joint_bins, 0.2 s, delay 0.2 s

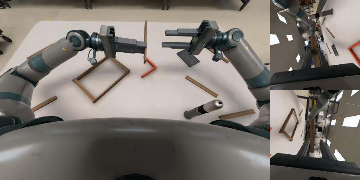R joints 32 55 -29 120 -41 49 -152, 484 -123 283, 0 100 0, 1 0 100, 44. L joints 49 45 -53 130 -74 33 51, 453 -25 263, -1 -99 -12, 13 12 -98, 24. Torso joints 626. Base. Camera 115 1 568, 42 1 -91, 2 -100 0

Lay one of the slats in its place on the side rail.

128 128 128 128 128 128 128 88 128 125 126 129 120 124 137 27 128 128 128 128
